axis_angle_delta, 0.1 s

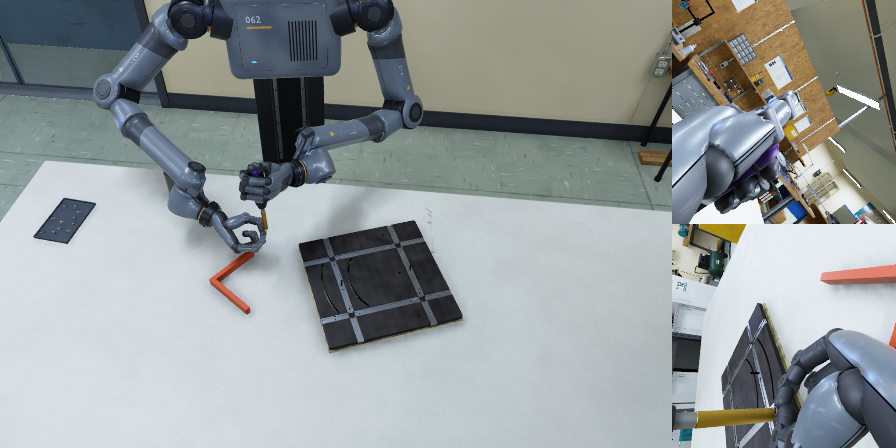R 489 -61 91, -2 100 6, 82 5 -57, 0, tips 18 40 107, 24 51 109, 6 44 68, -13 41 61. L 478 -119 272, -5 -98 21, -99 2 -14, 0, tips 68 -95 79, 25 -47 84, 6 -39 76, -13 -40 74. Base. Camera 1411 42 1087, -69 5 -73, 7 100 0

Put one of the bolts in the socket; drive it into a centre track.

right position: 0.0 -0.1 0.0; rotation: -0.01 -0.03 1.00 8.3; thumb: 0.1 0.3 -0.1; index: 0.0 -0.4 -0.2; middle: 0.0 0.0 0.0; ring: 0.0 0.0 -0.1
left position: 0.1 0.0 0.0; rotation: -0.95 0.25 0.16 0.4; thumb: -0.1 -0.1 0.0; index: 0.0 0.0 -0.2; middle: 0.0 -0.1 -0.4; ring: 0.0 0.0 -0.3
base: 0.0 0.0 0.0
